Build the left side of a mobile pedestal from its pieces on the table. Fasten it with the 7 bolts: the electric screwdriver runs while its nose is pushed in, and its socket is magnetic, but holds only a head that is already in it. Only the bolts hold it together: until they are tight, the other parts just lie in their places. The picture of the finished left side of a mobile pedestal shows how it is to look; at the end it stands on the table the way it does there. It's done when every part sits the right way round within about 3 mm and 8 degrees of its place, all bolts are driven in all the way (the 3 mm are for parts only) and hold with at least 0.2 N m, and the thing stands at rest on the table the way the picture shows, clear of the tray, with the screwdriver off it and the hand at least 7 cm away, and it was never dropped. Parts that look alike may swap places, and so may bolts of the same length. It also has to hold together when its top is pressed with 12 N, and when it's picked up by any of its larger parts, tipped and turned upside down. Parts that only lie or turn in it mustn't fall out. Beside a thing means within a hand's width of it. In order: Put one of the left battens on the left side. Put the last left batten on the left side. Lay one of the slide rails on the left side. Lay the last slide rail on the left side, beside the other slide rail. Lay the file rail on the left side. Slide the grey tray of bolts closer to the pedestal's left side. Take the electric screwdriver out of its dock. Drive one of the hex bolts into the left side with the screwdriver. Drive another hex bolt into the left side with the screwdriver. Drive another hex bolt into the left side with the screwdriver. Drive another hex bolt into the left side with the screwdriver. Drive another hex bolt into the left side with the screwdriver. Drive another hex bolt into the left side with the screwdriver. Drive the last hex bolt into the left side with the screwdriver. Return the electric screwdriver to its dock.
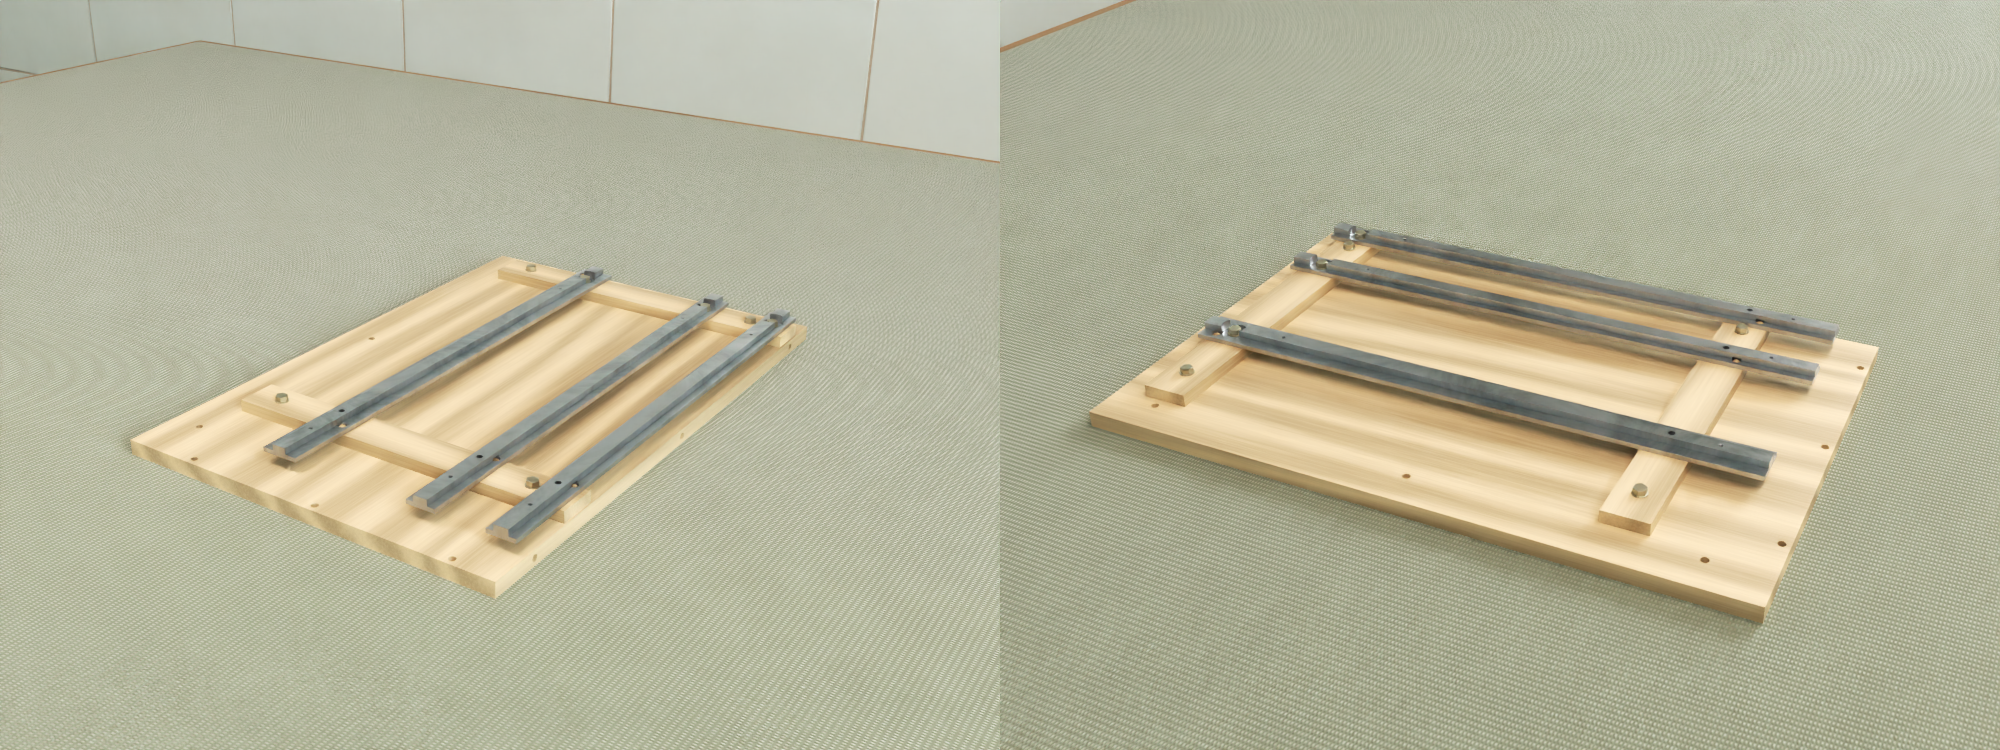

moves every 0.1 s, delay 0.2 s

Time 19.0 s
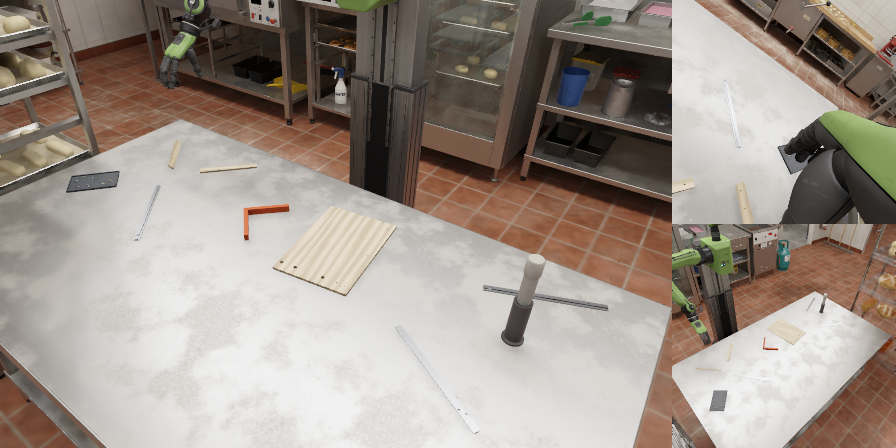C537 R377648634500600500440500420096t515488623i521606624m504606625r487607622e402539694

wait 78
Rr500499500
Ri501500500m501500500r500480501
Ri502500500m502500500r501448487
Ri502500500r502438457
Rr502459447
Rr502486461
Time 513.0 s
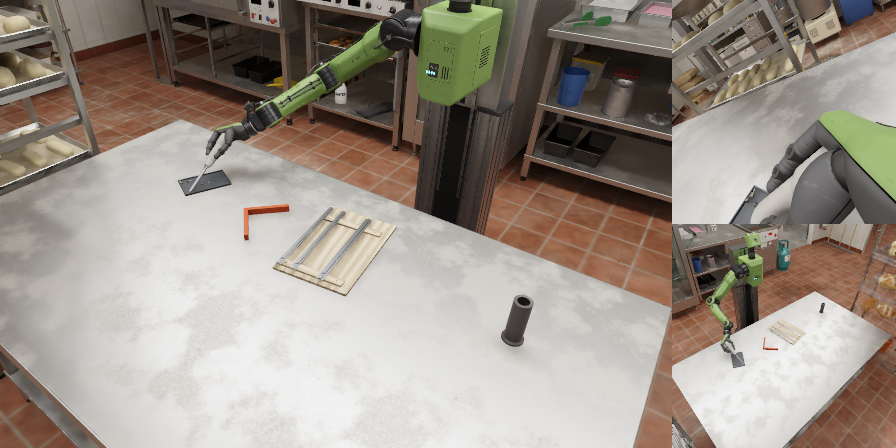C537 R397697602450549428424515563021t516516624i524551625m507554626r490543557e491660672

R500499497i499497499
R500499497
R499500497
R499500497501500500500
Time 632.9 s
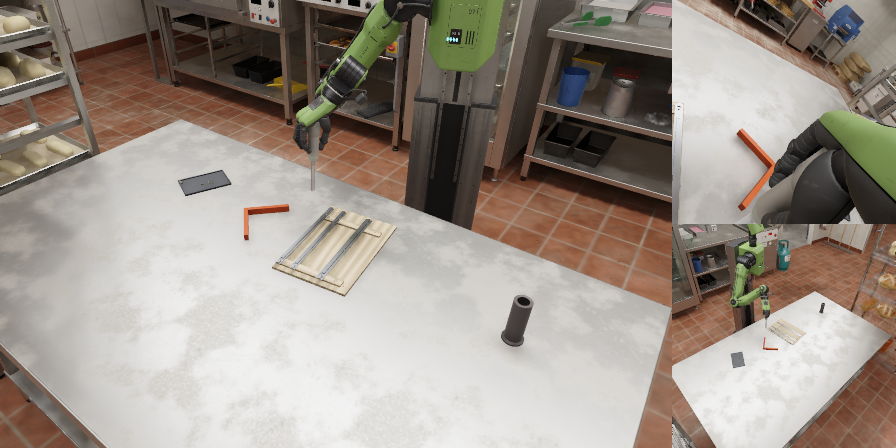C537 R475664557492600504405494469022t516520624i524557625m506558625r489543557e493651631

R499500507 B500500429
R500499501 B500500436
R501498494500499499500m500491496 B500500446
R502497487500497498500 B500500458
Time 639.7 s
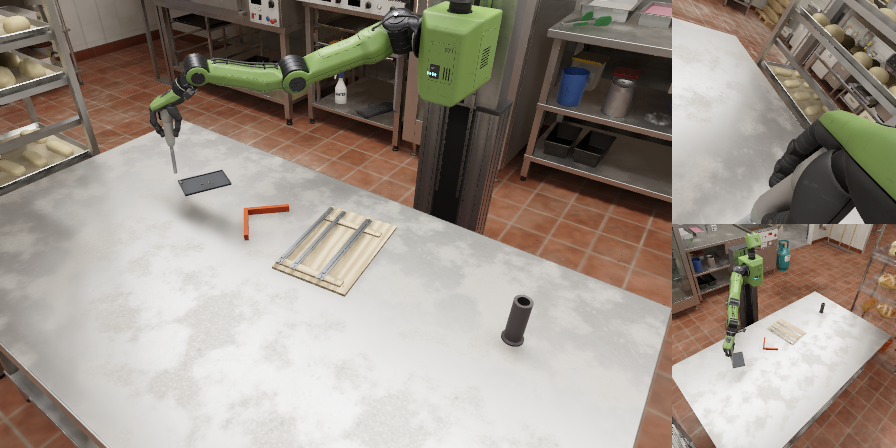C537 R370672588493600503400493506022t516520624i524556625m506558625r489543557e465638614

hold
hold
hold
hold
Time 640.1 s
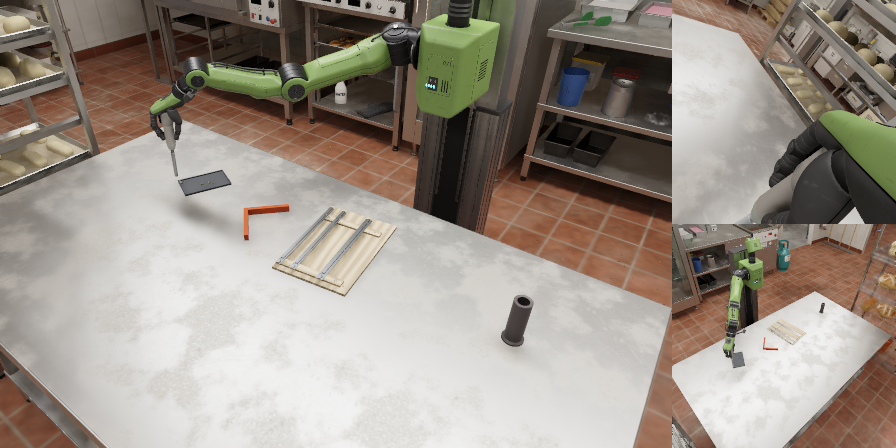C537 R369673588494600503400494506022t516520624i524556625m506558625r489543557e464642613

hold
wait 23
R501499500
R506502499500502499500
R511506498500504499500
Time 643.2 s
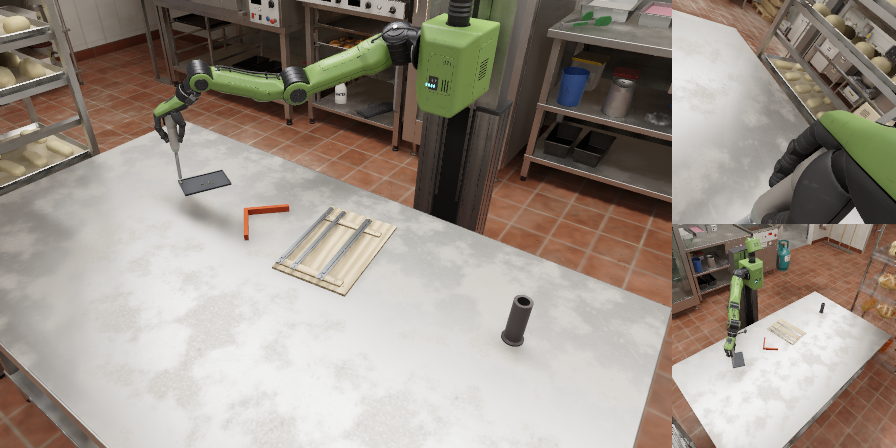C537 R373676588495600503401494510022t516520624i524556625m506558625r489543557e466647615

R502501499
R503501499500501500500
R505501499
R507501499500502499500
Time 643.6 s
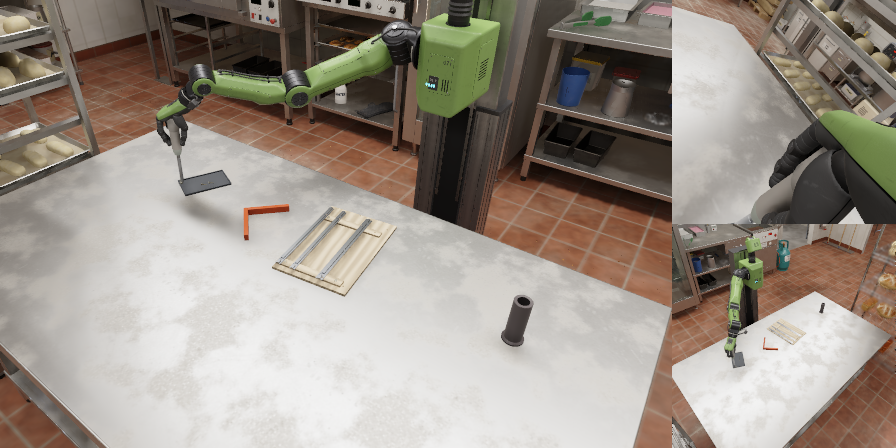C537 R374678587494600503401494511022t516520624i524556625m506558625r489543557e466648615

R509501498500502499500
R510501497500502499500
R510500497500502500500
R509500498
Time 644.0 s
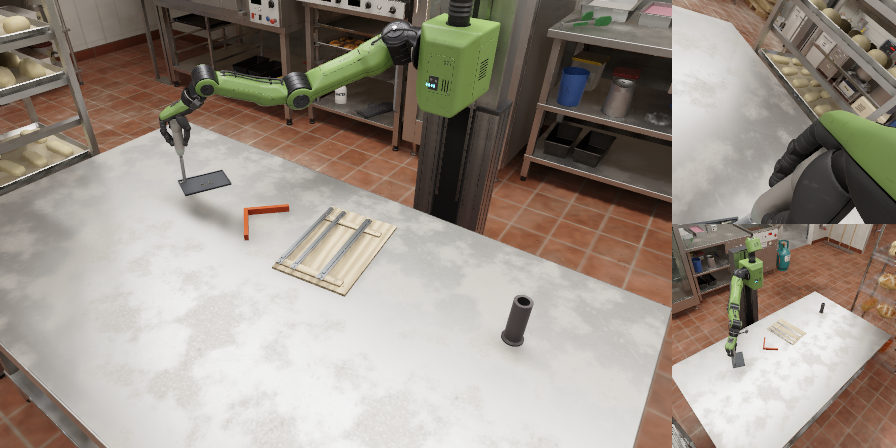C537 R377678587495600503401494514021t516521624i524557625m506558625r489543557e467651616

R507500498500501499500
R506500499500501499500
R504499499
R502498499
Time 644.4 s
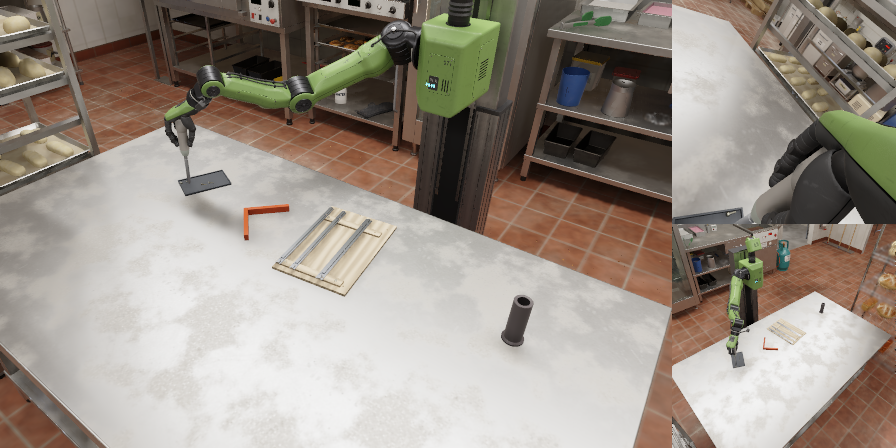C537 R380678586495600503401494516021t516521624i524557625m506558625r489543557e468654617

R501495499
R500493500
R496491503
R492491506
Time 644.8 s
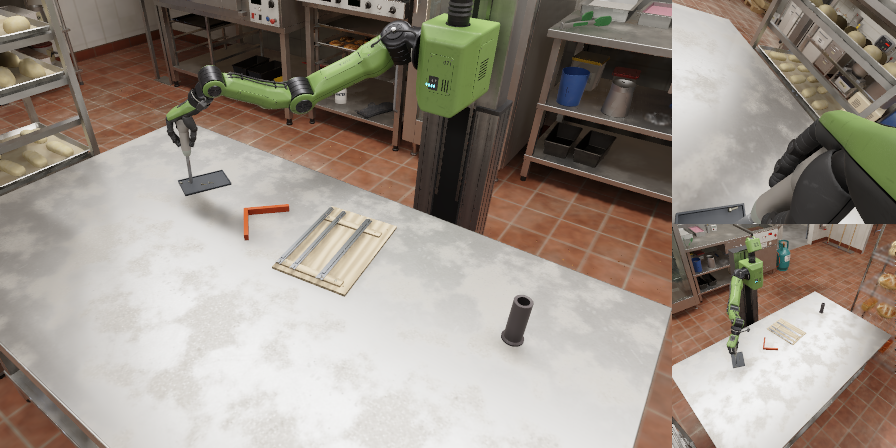C537 R381677586495600503401495516021t516521624i524557625m506558625r489543557e468654617

R490490507
R490490508
R493493506
hold
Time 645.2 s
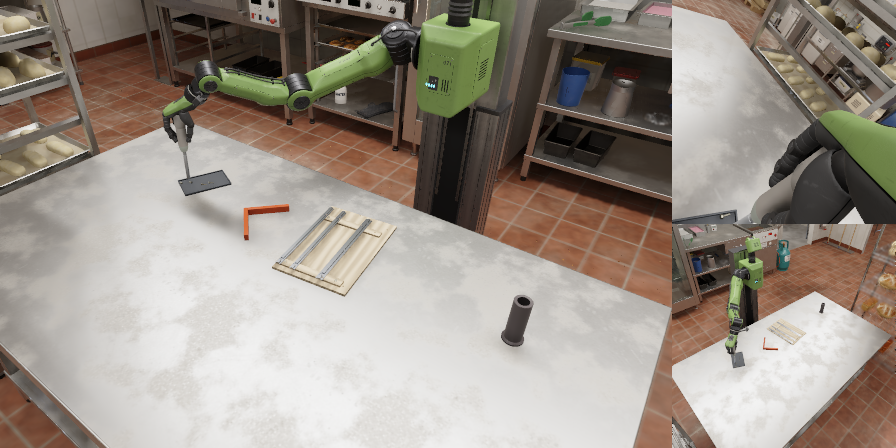C537 R378674588495600503401495516021t516521624i524557625m506558625r489543557e466650617

hold
hold
hold
R501498500
hold
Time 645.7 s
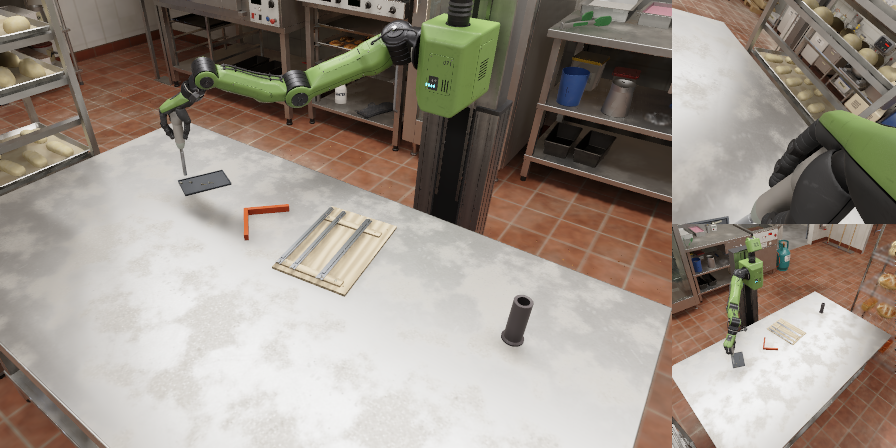C537 R376673589495600503401495516021t516521624i524557625m506558625r489543557e466649617

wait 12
R501499499
R504502493500498500500
R508507486500497500500
R509510485500497500500
R506511490500498500500
R503508496
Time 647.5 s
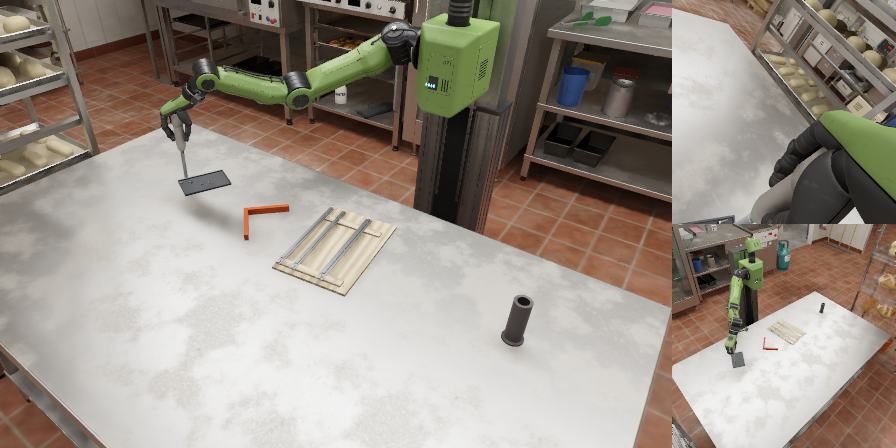C537 R378675586495600503401495513021t516521624i524557625m506558625r489543557e467652616

R502505500500500500500
R503501502500502500500
R504499503
R504498504500503500500
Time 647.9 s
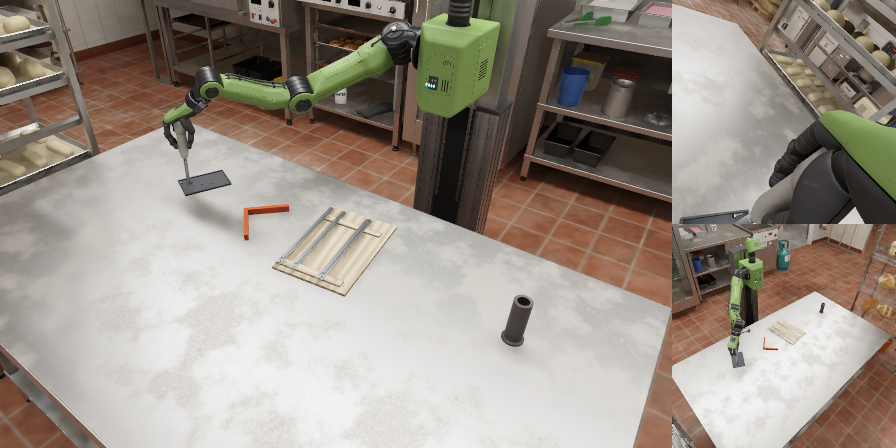C537 R379679584495600503401494513021t516521624i524557625m506558625r490543557e468653616

R504498505500503500500
R504499505500503500500
R503498503500502500500
R502496501
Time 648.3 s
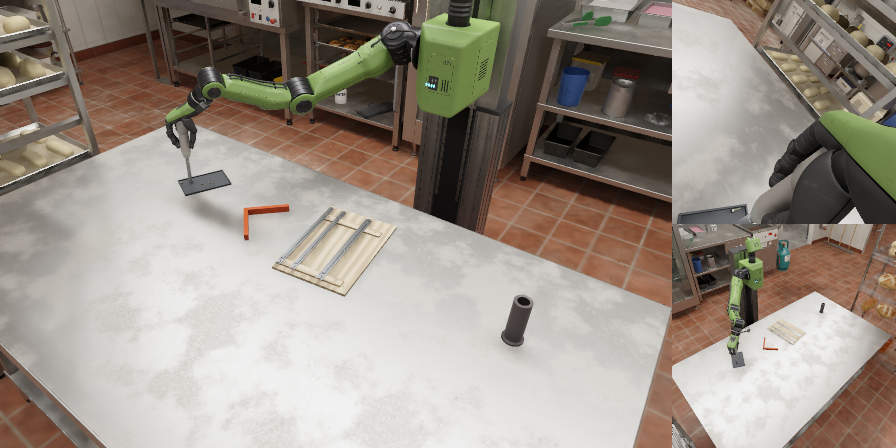C537 R381679586495600503402494517021t516521624i524557625m506558625r490543557e469655618

R500493500
R496489504
R493487509500501500500
R491487513500502500500
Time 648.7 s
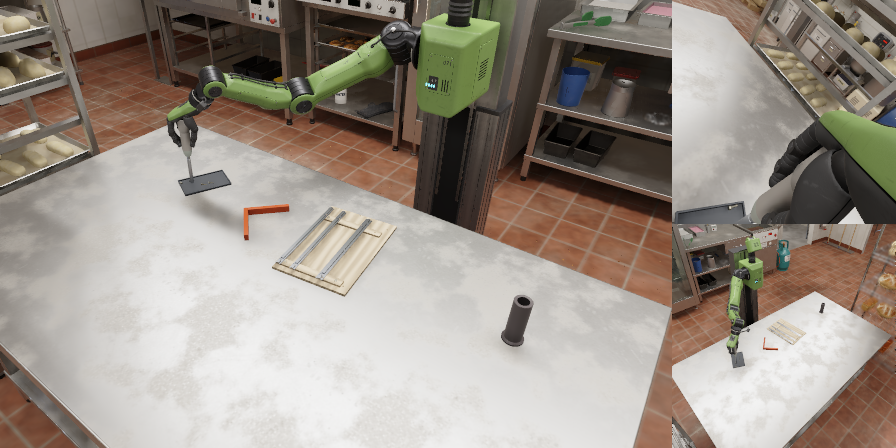C537 R381677587495600503402495518021t516521624i524557625m506558625r490543557e468654618

R492489513500502500500
R496493508500502500500
hold
R501498500
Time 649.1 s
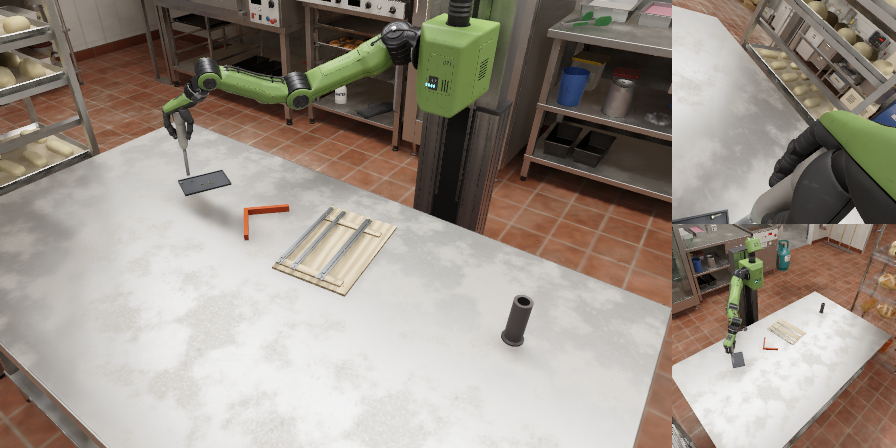C537 R378673592495600503402495520021t516521624i524557625m506558625r490543557e466650619

hold
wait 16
R501499500
R506504501500502500500
R512510502500505500500
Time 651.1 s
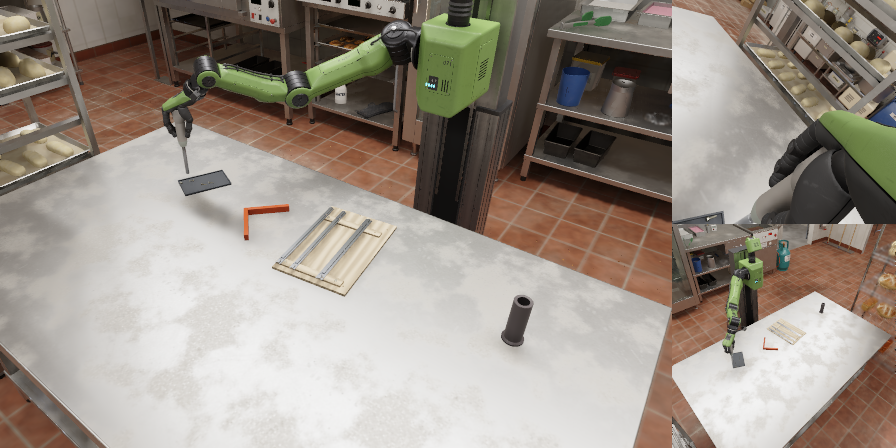C537 R378673592495600503402495521021t516521624i524557625m506558625r490543557e466650619

R511512502500505500500
R506511501
R503507498500500500500
R502502495500499500500
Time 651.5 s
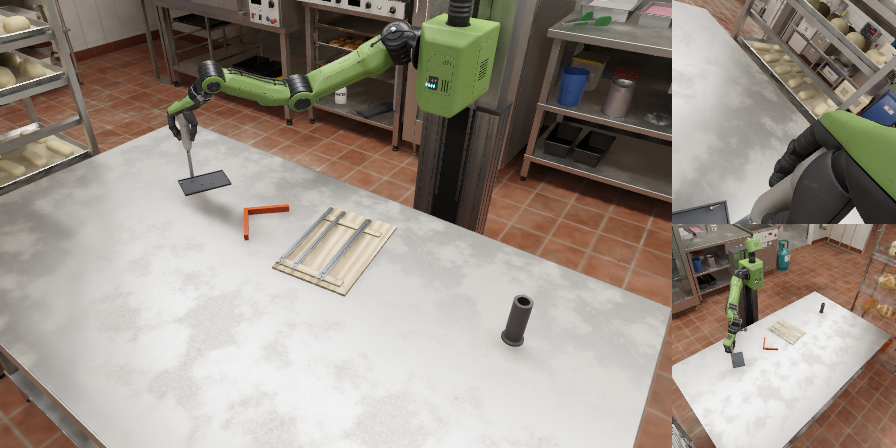C537 R381677593495600503404495526021t516521624i524557625m506558625r490543557e468655621

R501498495
R501497497500499500500
R499493499
R497488500500498500500
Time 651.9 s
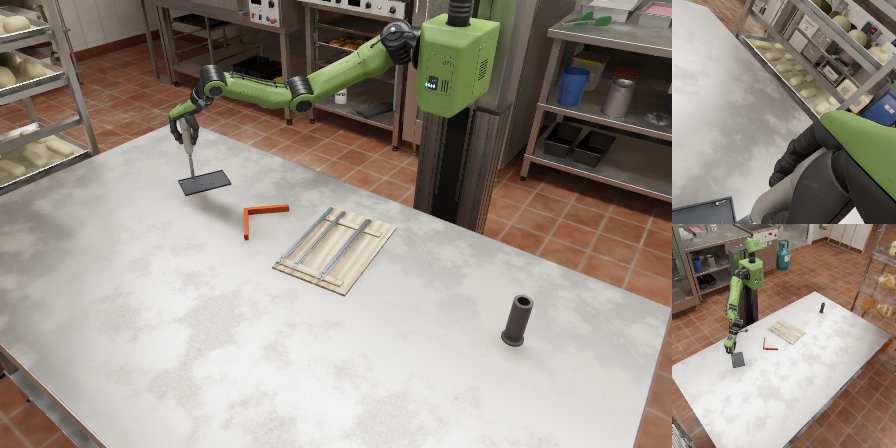C537 R382679591495600503403495525021t516521624i524557625m506558625r490543557e468655621

R493485501500498500500
R490486501500497500500
R491490501500497500500
hold
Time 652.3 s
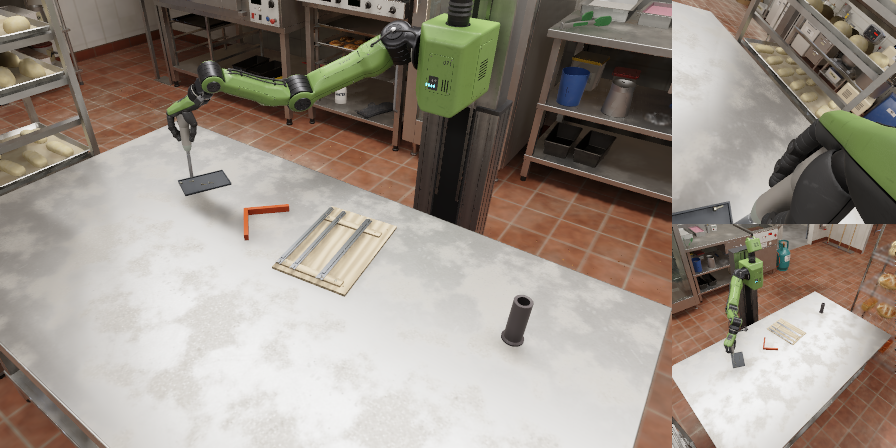C537 R379674591495600503403495522021t516521624i524557625m506558625r490543557e467651619

hold
hold
hold
hold
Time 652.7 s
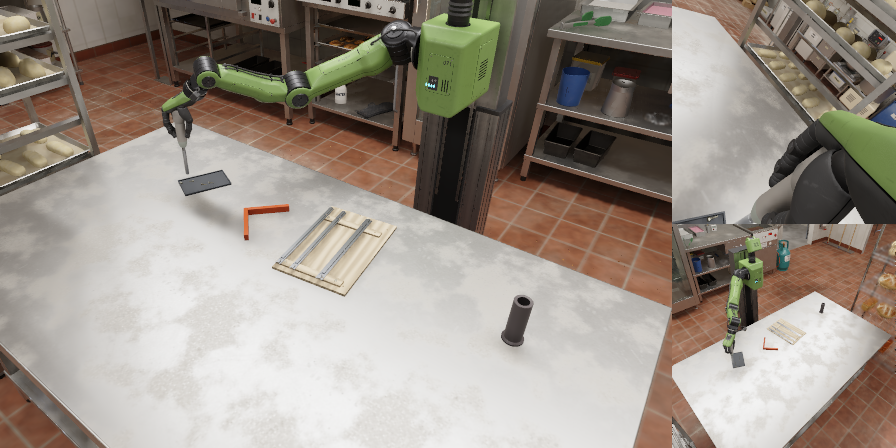C537 R378673591495600503402495520021t516521624i524557625m506558625r490543557e466650618

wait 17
R501497500
R501493500
R501485500e500487501
R500478500e501478501
R500472500e501471501
R501469500e501469501
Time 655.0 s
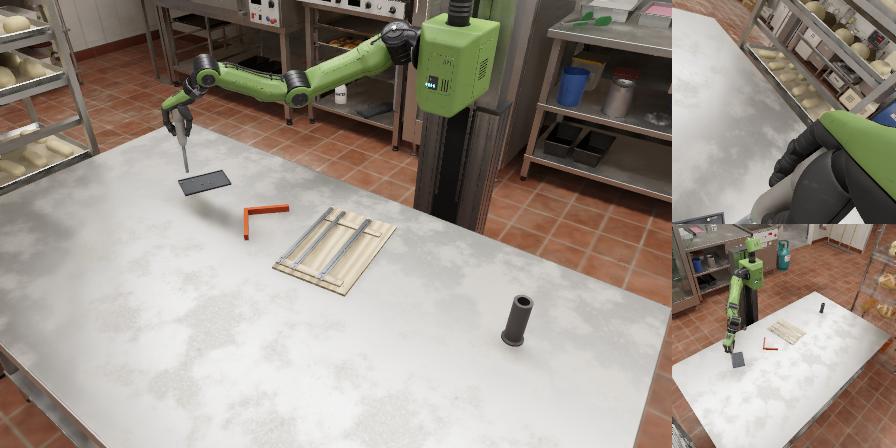C537 R378669591495600503402495520021t516521624i524557625m506558625r490543557e466645618

R501467500e501466501
R501466500e502463502
R501466500e502462502
R501468500e503462502
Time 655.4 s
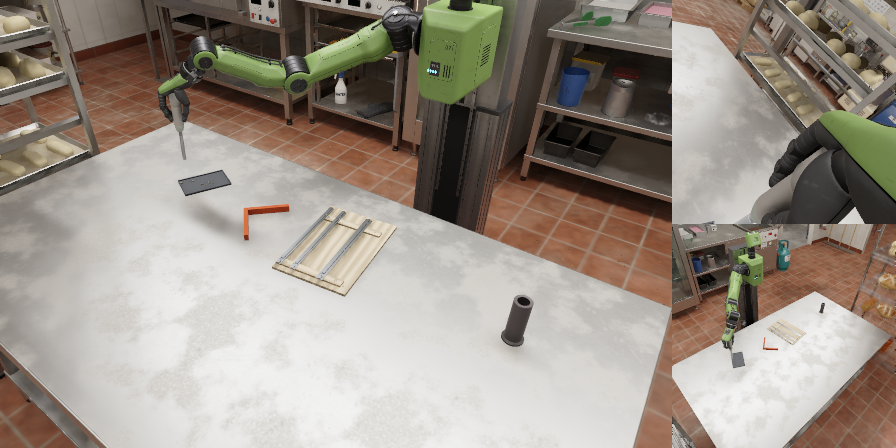C537 R377657591496600503402495520021t516521624i524557625m506558625r490543557e466634618

R501473500e504465503
R501481500e504471503
R501488500e504478503
Re504486503
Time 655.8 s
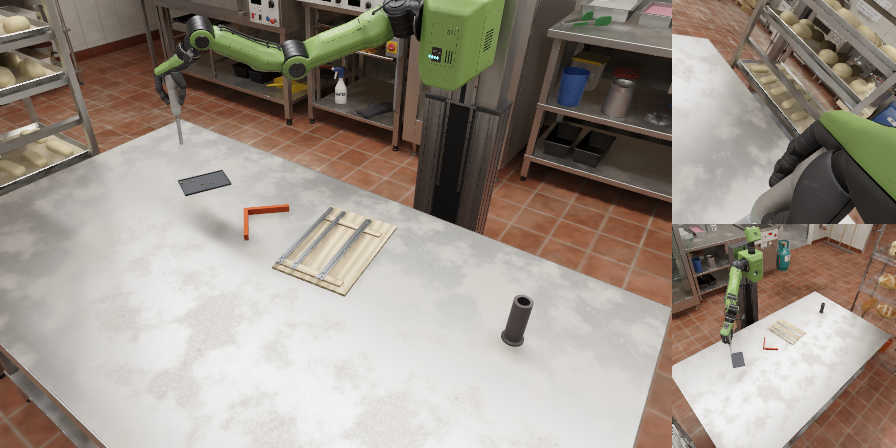C537 R378644592496600502402495520021t516521624i524557625m506558625r490543557e465623618

hold
hold
hold
hold
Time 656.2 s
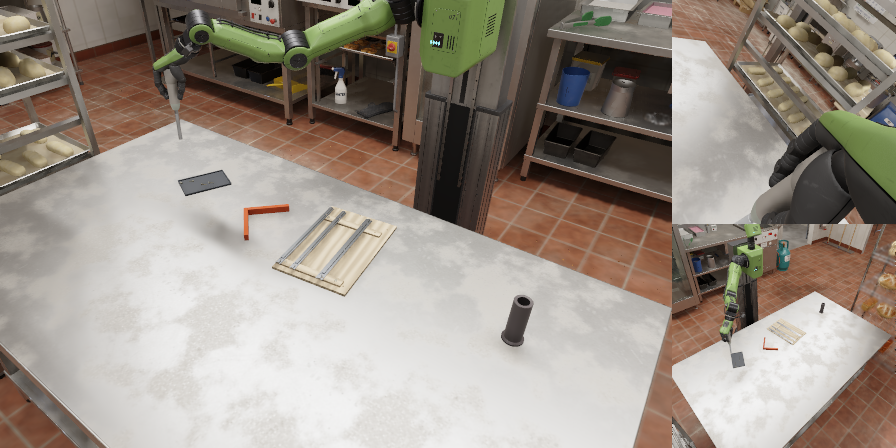C537 R378643592495600503402495520021t516521624i524557625m506558625r490543557e466620619

hold
hold
hold
B500500501
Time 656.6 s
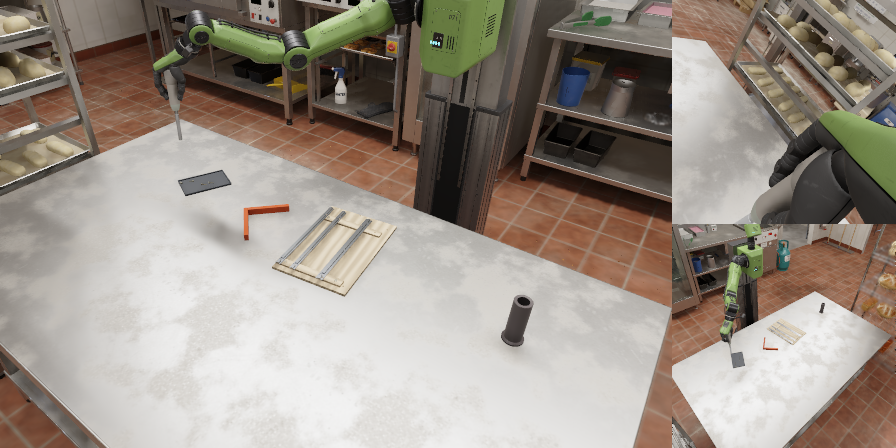C537 R378643592495600503402495520021t516521624i524557625m506558625r490543557e466620619

R502498496500499500500 B500500509
R504498485499497500500 B500500523
R509499470498494500500 B500500540
R513499459497492500500 B500500553
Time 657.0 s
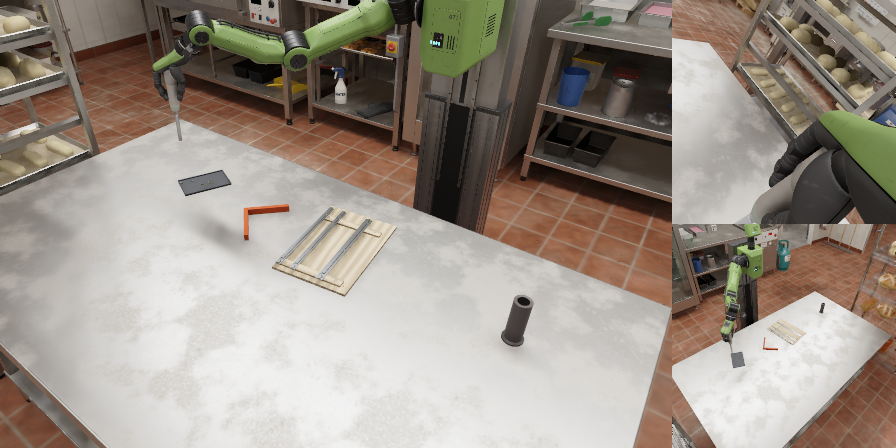C537 R379643584495600502401495516021t516521624i524557625m506558625r490543557e467620614

R515499458497492500500 B500500564
R515498465498492499500 B500500571
R514498474498494499500 B500500574
R510498483498496500500 B500500574
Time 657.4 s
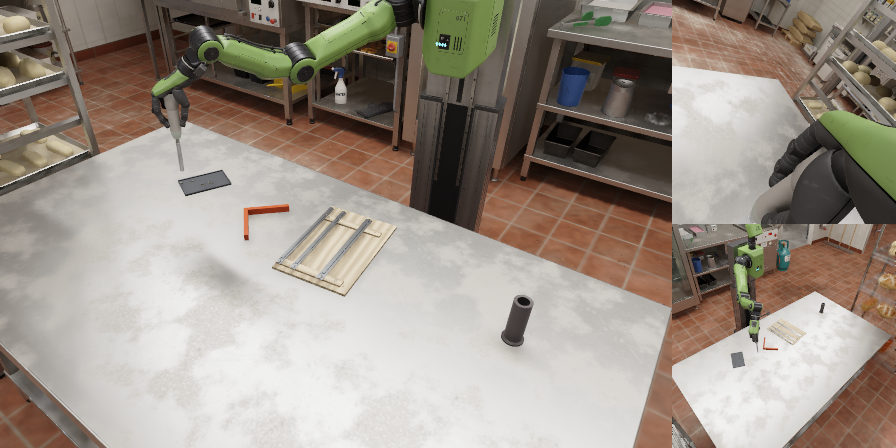C537 R396643532496600497401496487021t516521624i524557625m506558625r490543557e472621586

B500500570
R499498502500500500500 B500500563
R492498511501503500500 B500500552
R484498519501505501500 B500500539
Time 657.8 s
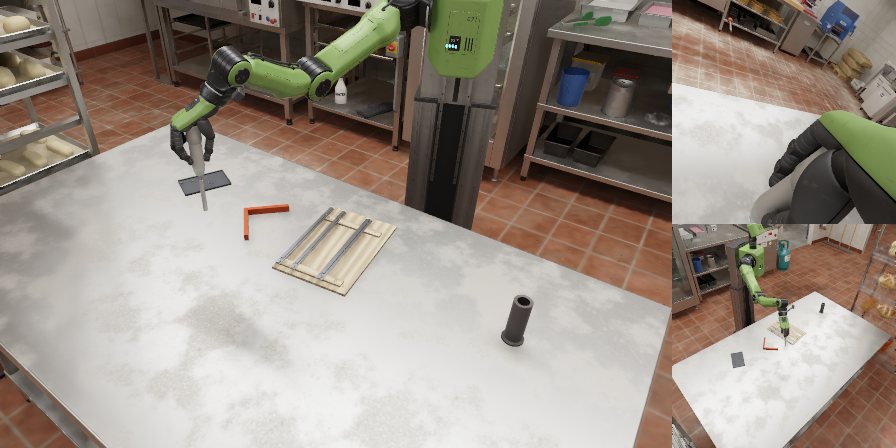C537 R420643491497600495407496464021t516521624i524557625m506558625r490543557e483621561

R477498527502507501500 B500500524
R472497532502508502500
R471498532502509502500
R477498526502507501500
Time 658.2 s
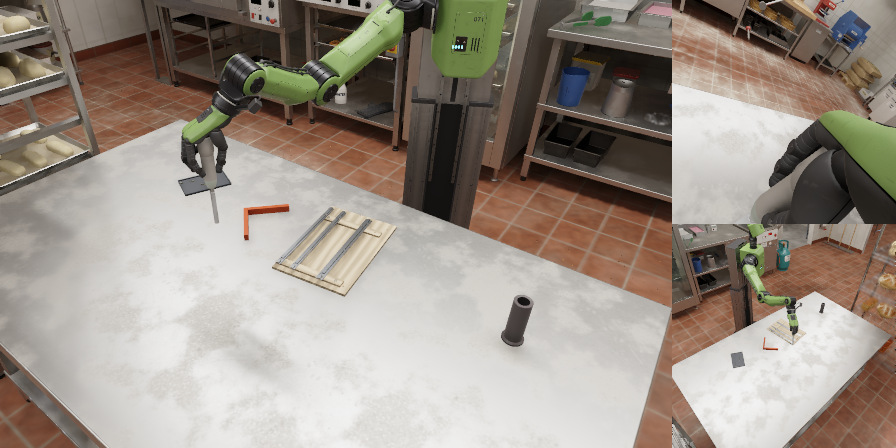C537 R421643487496600498406495465021t516521624i524557625m506558625r490543557e483621557

R487498516501504500500t498519496
R495498507501502501500
hold
hold
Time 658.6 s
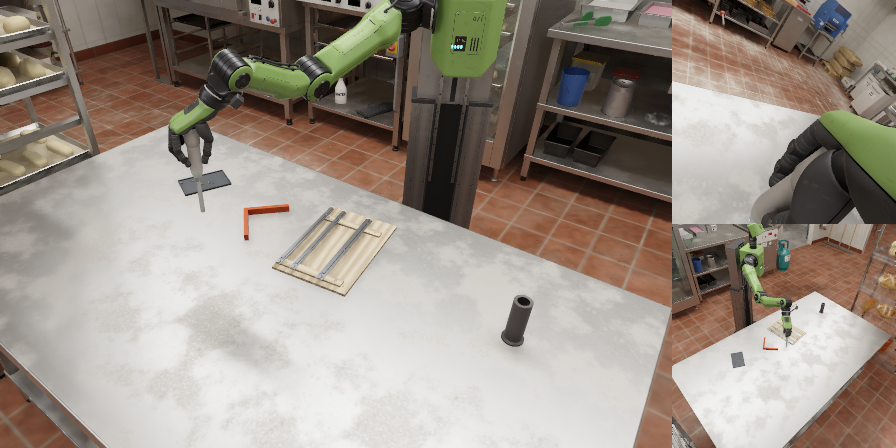C537 R414643495494600500404495472021t516521624i524557625m506558625r490544557e480620561

hold
hold
hold
hold
hold
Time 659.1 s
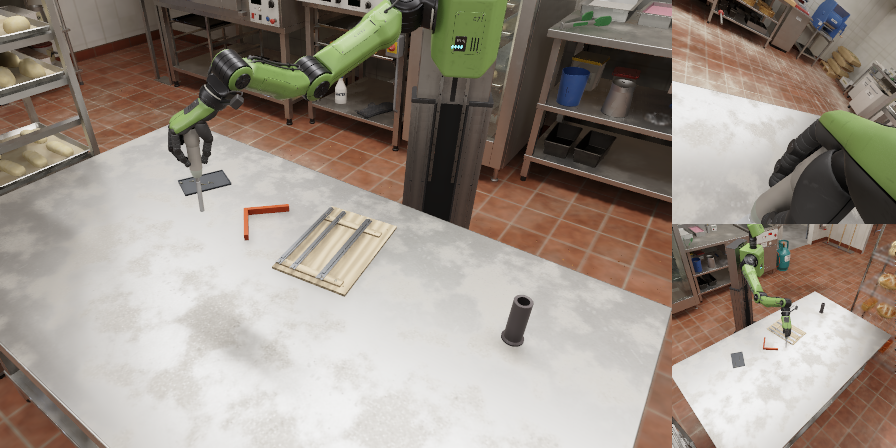C537 R414643496494600500404494472021t516521624i524557625m506558625r490544557e480620561

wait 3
R501499501
R500501502502499500500
R499503504503498500500
R499504505504497501500
R499504506505497501500
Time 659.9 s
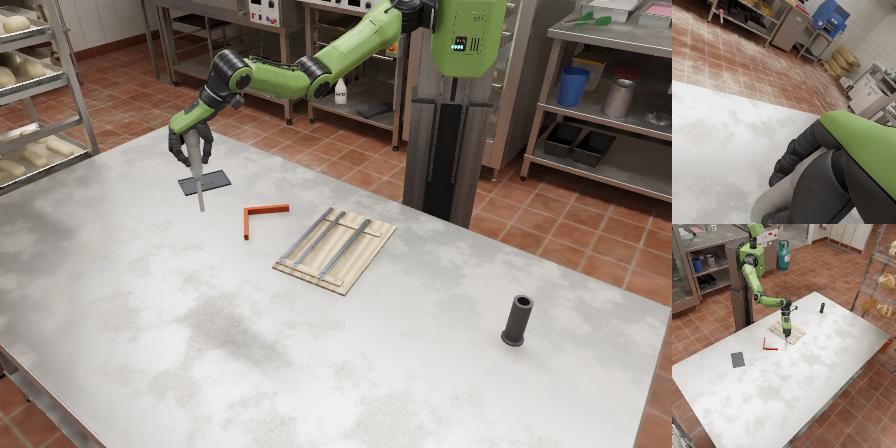C537 R414644496494600502404495471021t516521624i524557625m506558625r490544557e480620561

R498506508506496500500
R497508510508495500500
R496512513510493501500
R496515515512491501500
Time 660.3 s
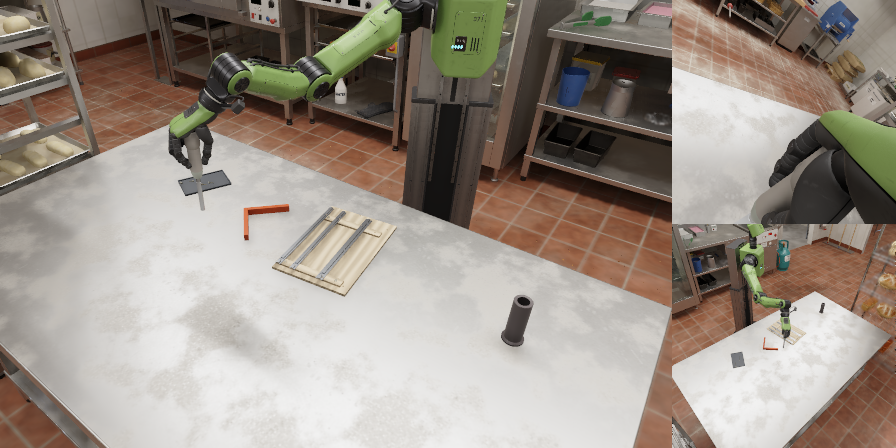C537 R413646499493599509406497466021t516521624i524557625m506558625r490544557e479621562

R496518517514489501500
R496519518515489501500
R496518518514489501500
R496517518514488501500
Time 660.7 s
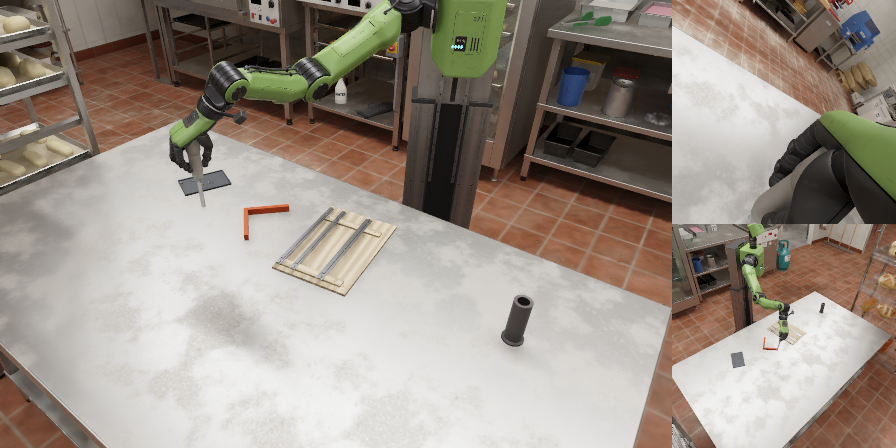C537 R411654506490596526412503453021t516521624i524557625m506558625r490544557e479623565

R496517518514488500500
R495518519514488500500
R495519519514488500500
R495519519514488500500
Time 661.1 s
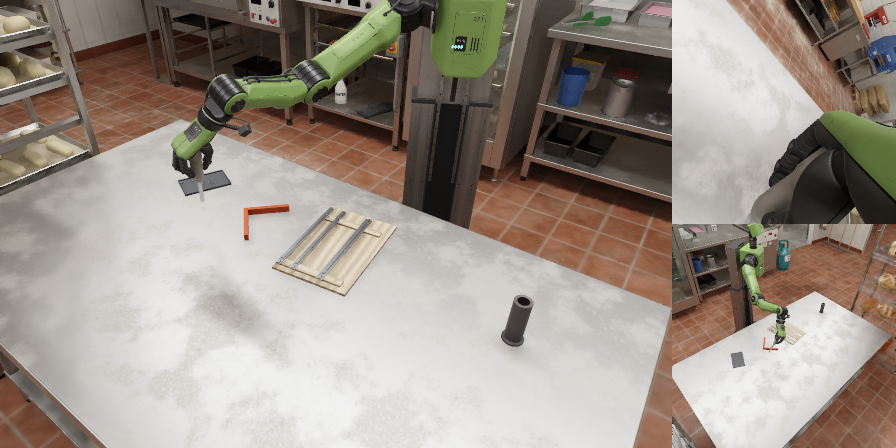C537 R409661515483589543421514440021t516521624i524557625m506558625r490544557e479626568

R496519518514488500500i498493497
R496518519514488500500
R496518519514488499500
R495519519514488499500
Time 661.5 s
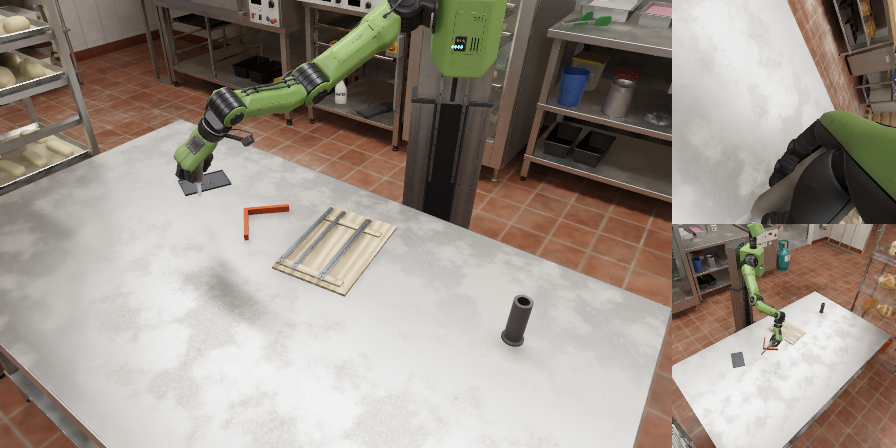C537 R406670523474579556432527431021t516521624i524557625m506558625r490544557e479629571

R496519519514488499500
R497519520514488499500
R497518520514488499500
R496519520513488499500
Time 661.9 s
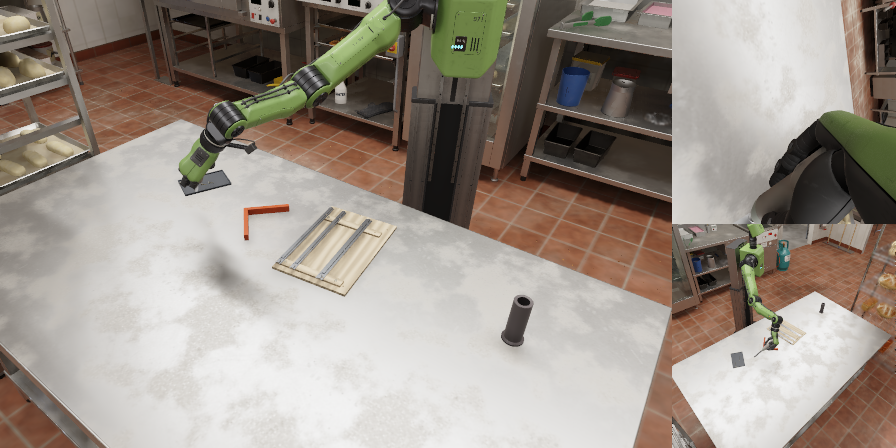C537 R403677532464567566446542428021t516521624i523557625m506558625r490544557e479632574

R496520520514488498500
R497520520514487498500
R497520521514488498500t497519496
R497518521513488498500
